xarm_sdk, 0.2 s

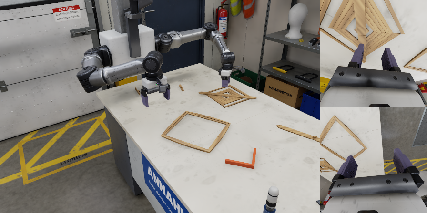R 625 -145 342, 0 0 -100, 0 -100 0, 94. L 343 514 121, 0 0 -100, 59 -81 0, 48. Base. Camera 1527 -595 896, -77 40 -51, 49 87 -6
right.set_servo_cartesian([624.7, -144.6, 341.7, -180.0, 0.1, 0.1])
right.set_gripper_position(850)
left.set_servo_cartesian([343.4, 514.4, 121.0, 180.0, 0.2, 35.9])
left.set_gripper_position(430)
base.move(0.0, 0.0, 0.0)

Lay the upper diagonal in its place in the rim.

right.set_servo_cartesian([625.1, -144.4, 342.1, -180.0, 0.1, 0.1])
left.set_servo_cartesian([328.1, 537.0, 99.3, 180.0, 0.2, 40.1])
